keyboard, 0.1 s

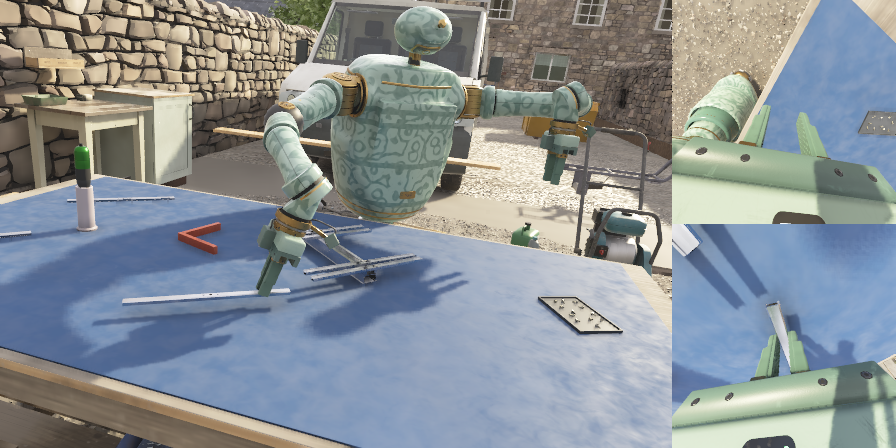R -100 417 858, -32 94 -11, 31 0 -95, 14. L 607 246 1310, -2 100 -1, 3 -1 -100, 38. Base. Camera 457, 3 31 95, 100 -9 0

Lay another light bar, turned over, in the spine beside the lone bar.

R> d5 r19 w2 l1 x14 L> a2 r1 s5 k1 j1 x4
